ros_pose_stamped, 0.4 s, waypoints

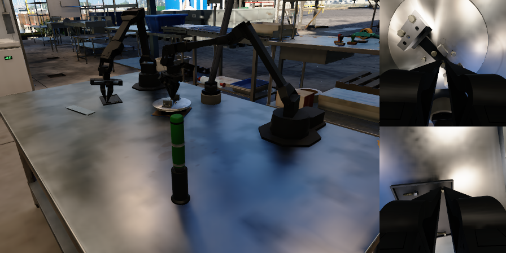R 400 -338 22, 14 -4 -99, 95 -26 15, 3. L 217 -25 74, -3 1 -100, -20 -98 0, 8. Camera 915 945 438, -58 -71 -40, -77 64 -3
right_pose: {position: {x: 0.3997, y: -0.3376, z: 0.0222}, orientation: {x: 0.793, y: 0.605, z: 0.046, w: 0.059}}
right_gripper: {position: 0.0034}
left_pose: {position: {x: 0.2169, y: -0.0251, z: 0.0736}, orientation: {x: -0.995, y: 0.099, z: 0.014, w: 0.001}}
left_gripper: {position: 0.0084}

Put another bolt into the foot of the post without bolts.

right_gripper: {position: 0.0000}
left_pose: {position: {x: 0.2170, y: -0.0243, z: 0.0667}, orientation: {x: -0.995, y: 0.099, z: 0.016, w: 0.007}}
left_gripper: {position: 0.0000}
